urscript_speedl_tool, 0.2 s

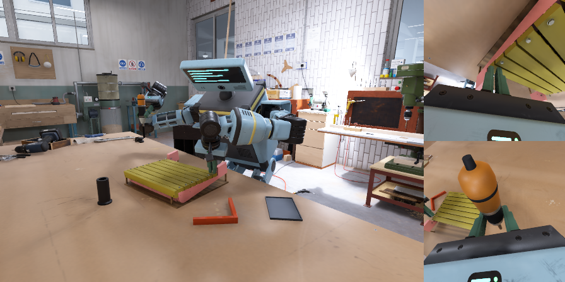R -336 128 1161, -24 57 -79, -95 1 30, 34. L 2 309 882, 4 91 41, -96 -8 27, 5. Base. Camera 1153, 0 22 98, 100 0 0

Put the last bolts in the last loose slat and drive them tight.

speedl(in_tool([0.000, 0.000, 0.000, 0.00, 0.00, 0.00]), a=5) # right
rq_move(255) # right
speedl(in_tool([0.007, 0.000, 0.014, 0.00, 0.00, 0.00]), a=5) # left
rq_move(255) # left
set_base([0.000, 0.000, 0.00])
